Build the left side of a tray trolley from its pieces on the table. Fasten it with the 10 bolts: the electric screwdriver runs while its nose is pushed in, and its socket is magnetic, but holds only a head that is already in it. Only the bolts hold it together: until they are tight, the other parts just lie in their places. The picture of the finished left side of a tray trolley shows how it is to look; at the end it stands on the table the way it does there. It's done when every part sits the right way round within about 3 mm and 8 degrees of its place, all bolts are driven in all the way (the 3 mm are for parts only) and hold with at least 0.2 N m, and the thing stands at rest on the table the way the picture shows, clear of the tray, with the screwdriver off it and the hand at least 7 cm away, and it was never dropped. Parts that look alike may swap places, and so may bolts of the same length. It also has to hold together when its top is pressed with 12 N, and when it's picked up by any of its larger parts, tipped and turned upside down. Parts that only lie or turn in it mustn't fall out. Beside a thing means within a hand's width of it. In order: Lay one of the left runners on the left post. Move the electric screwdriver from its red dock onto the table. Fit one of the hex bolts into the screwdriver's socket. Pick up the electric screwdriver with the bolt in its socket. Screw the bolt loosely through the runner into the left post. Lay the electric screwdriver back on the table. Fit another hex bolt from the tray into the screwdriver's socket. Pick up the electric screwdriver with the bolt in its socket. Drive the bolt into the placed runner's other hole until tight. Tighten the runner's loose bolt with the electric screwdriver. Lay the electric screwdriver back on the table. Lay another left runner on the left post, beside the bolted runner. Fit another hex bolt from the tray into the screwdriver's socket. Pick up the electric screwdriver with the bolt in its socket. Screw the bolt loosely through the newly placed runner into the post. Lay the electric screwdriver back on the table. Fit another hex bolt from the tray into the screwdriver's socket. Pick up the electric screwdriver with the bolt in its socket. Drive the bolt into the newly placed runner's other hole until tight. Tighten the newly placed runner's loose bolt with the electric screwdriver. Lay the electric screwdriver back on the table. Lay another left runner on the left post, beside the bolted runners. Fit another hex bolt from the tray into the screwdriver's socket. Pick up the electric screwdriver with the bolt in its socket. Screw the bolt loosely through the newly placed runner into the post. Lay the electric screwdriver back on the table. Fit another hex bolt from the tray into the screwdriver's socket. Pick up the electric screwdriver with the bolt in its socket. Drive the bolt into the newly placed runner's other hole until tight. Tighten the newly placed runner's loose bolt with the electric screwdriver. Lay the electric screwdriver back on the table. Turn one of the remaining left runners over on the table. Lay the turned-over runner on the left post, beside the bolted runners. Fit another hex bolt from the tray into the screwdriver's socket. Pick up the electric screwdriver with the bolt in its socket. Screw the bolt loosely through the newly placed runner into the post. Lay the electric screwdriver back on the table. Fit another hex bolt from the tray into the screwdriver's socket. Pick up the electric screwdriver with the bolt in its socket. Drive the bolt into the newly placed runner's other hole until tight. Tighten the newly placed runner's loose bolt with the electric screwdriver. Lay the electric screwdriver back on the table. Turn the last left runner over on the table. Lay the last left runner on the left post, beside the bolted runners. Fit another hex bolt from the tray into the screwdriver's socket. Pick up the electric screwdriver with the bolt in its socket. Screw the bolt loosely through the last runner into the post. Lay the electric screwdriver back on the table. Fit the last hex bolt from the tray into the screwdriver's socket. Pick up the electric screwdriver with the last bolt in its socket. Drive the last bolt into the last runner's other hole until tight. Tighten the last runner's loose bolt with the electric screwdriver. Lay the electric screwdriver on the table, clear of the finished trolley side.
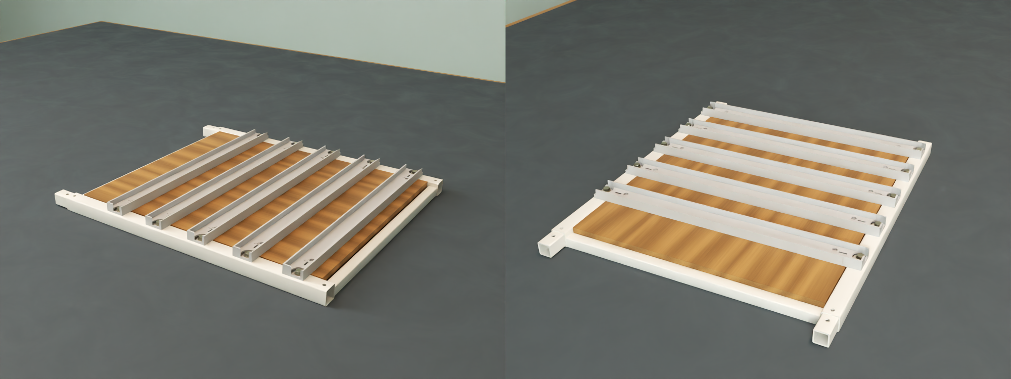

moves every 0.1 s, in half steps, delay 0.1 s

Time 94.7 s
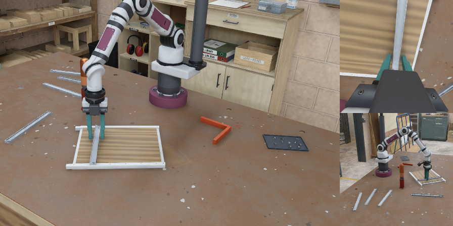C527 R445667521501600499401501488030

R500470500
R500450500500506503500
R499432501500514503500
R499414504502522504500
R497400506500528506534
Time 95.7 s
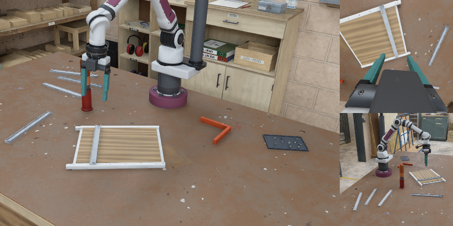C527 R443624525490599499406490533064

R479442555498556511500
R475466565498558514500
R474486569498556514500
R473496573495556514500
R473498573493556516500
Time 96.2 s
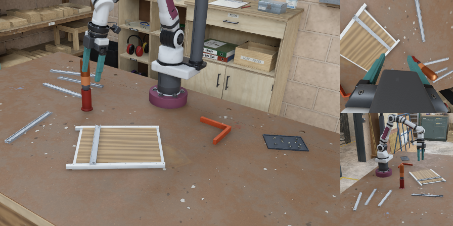C527 R437616542478598503436484575064

R473498573493556516500
R474496572493556516500
R473494573492556517500
R473490576491556519500
R472484577491556519500
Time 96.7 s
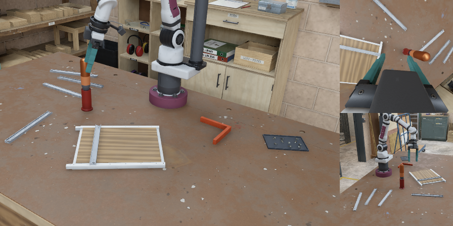C527 R430614561467594508484486598064

R472480577489554520500
R473476579488552519500
R476474573489546517500
R478478562492538514500
R482488546495528512500
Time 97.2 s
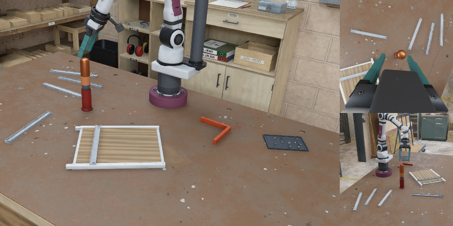C527 R423608580457589514528498596064

R490502526499516507500
R495510512500508503500
hold
hold
hold
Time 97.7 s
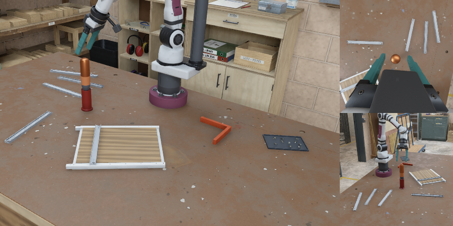C527 R421609584456588517536500593064

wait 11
R500504500
R500512500
R500522500
R499530501
R499540501499500499490
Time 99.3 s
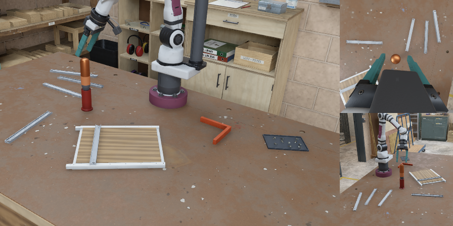C527 R421612584456588517536500593064

R500550500
R500556500
R500560500
R500558500
R501552499
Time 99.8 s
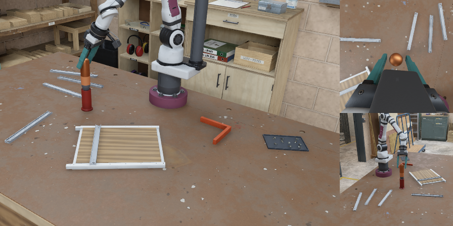C527 R421627584457589517536500593054

R501542499
R500532500
R500522500
R500514500
R500508500
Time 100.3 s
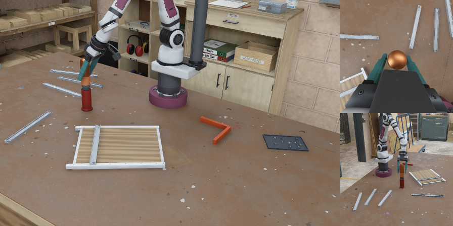C527 R421636584457589517536500593054

hold
hold
R500498500500500500460
R500498500500500500460
R500500500500498500460
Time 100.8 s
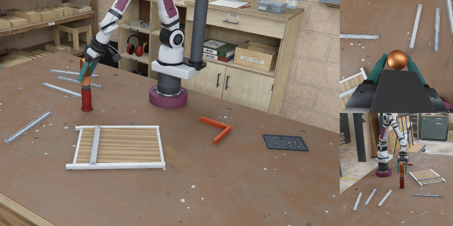C527 R421637584457589516536500593050

R500500500500498500460
R500500500500500500463
hold
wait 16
R500494500
R500486500
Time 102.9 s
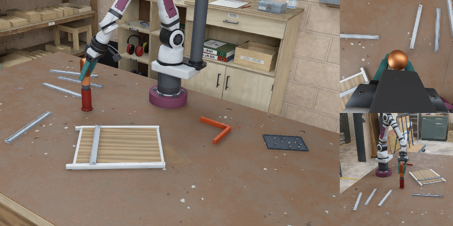C527 R421637584456589516536500593037

R500470500
R500454500
R500438500
R499426499
R503422491
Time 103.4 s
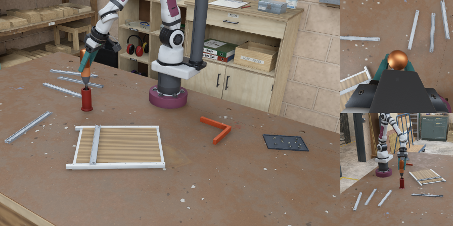C527 R421623584457589516536500593037

R508424483496498499500
R521458460488492495500
R543500431483488489500
R555526415481484485500
R559536413478484482500
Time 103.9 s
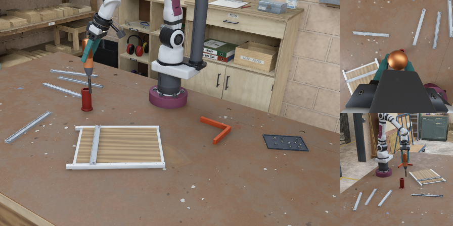C527 R429617571462592504528508596037

R562540416477484478500
R566536420478482477500
R568534424481480477500
R568534427482482475500
R568534430482482472500
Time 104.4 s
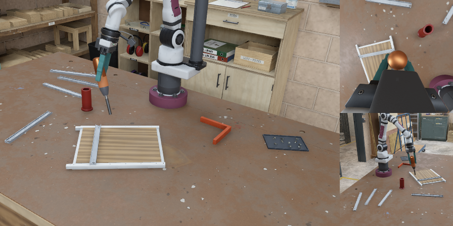C527 R447627549483597483516520597037

R571532432483482471500
R577532435488482469500
R581530436489480468500
R584530439490480466500
R584530442493480466500
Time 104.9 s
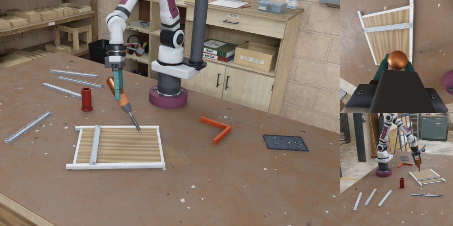C527 R467636532514595472506527596037

R586528446496480466500
R587526450499480463500
R587526453502480463500
R589526457504480466500
R591524461507480469500
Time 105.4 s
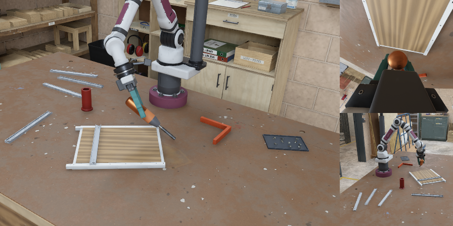C527 R491644519548585479496525597037

R591524464510480469500
R591524467510480469500
R591524473512482470500
R591524476515482473500
R591524478516482474500
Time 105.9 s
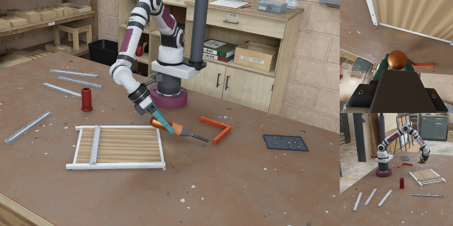C527 R515651510571571500483517597037

R591526481516482477500
R589526484516482480500
R586524487518484481500
R583524490518486484500
R575524493515488487500
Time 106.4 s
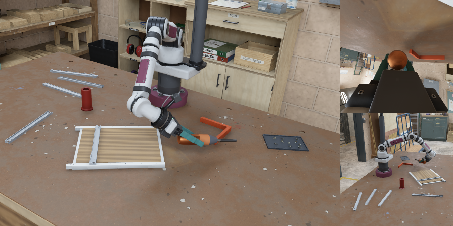C527 R539657506580555523469505595037

R566524493514490488500
R548524495510492490500
R531526499505496494500
R514520499
R506514500501500499500
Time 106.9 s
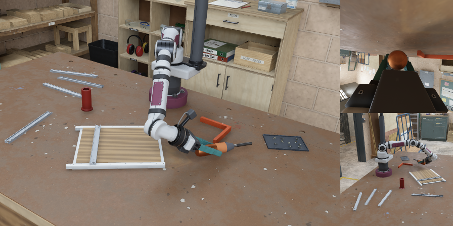C527 R550664505582548532463501593037

R500508500
hold
hold
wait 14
R500500500
R500504500
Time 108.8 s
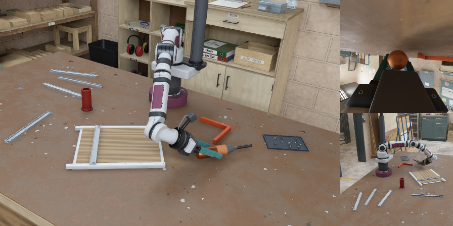C527 R550665505582548532463500593037

R499506501501500499500
R497508500
R499508499
R499506499
R500506500
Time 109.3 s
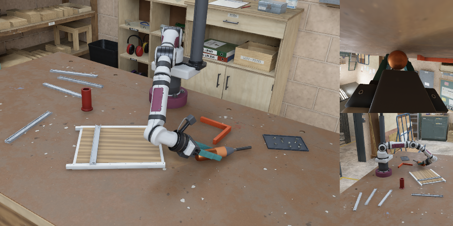C527 R550668505582547533463500593037

R500506500
R500506500
R500504500
R500498500
hold
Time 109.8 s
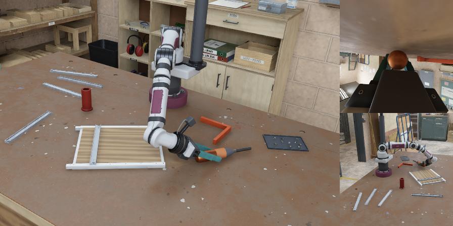C527 R550668505582547533463500593037

hold
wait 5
R500500500500500500517
hold
hold
hold
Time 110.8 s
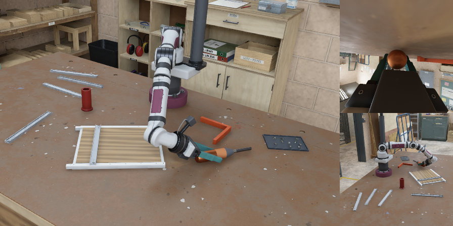C527 R550668505582547533463500593054

hold
hold
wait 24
R500494500
R500484500
R506468503497498500500
